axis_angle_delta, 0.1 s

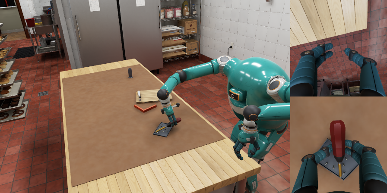R 550 -120 810, -26 1 -97, 5 100 0, 24, tips 0 -21 145, 12 21 146, -12 21 146. L 411 399 893, 0 0 -100, -96 27 0, 29, tips 0 24 145, 12 -22 146, -12 -23 146. Base. Camera 1092 1060 1669, -26 -85 -45, -94 33 -7

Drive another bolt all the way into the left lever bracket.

right position: 0.1 -1.2 0.1; rotation: 0.02 -0.05 1.00 5.5; gripper: 1.0; thumb: 0.0 2.2 -1.0; index: 0.0 -1.8 -0.7; middle: 0.0 -1.7 -0.6
left position: 0.0 0.0 0.0; rotation: -0.83 0.51 0.25 0.1; thumb: 0.0 0.0 0.0; index: 0.0 -0.1 0.0; middle: 0.0 0.0 0.0
